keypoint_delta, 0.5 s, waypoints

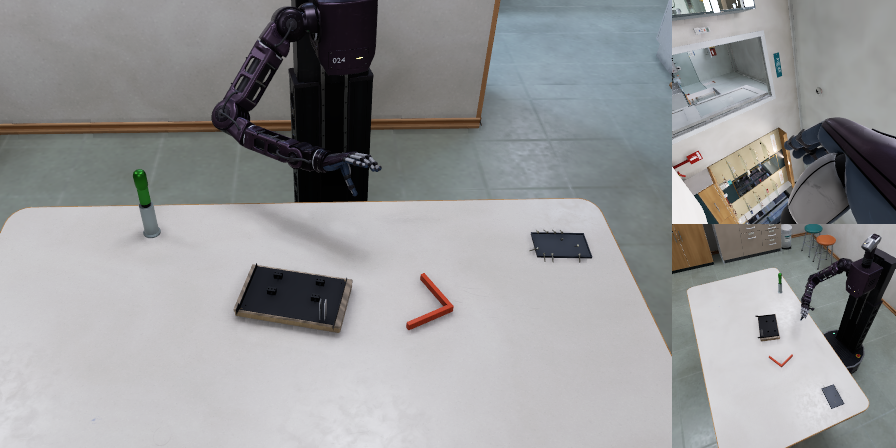R 84 1112 1430, 62 43 -65, 56 -83 -1, 81, tips 13 -11 103, 18 89 104, 3 90 105, -10 90 102, -23 88 86. Base. Camera 1328, 0 66 75, 100 -1 0

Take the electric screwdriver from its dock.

R383542466557438485448405463i500500500m500500499r500500500l500500500 B500500500
